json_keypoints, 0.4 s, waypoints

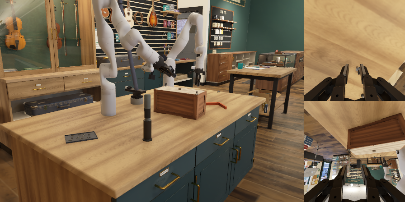R 465 -221 290, 21 78 -59, -97 26 0, 36. L 150 687 83, 0 0 -100, -44 90 0, 28. Camera 1226 -1304 464, -62 75 -24, 77 64 1
{"right": {"points": [439.6, -314.5, 361.1, 491.8, -228.5, 290.0, 437.7, -213.9, 290.0]}, "left": {"points": [149.8, 686.7, 202.6, 139.5, 708.0, 82.5, 160.3, 665.1, 82.6]}}

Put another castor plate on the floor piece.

{"left": {"points": [154.6, 692.3, 201.7, 136.1, 709.5, 81.7, 173.4, 675.0, 81.8]}}
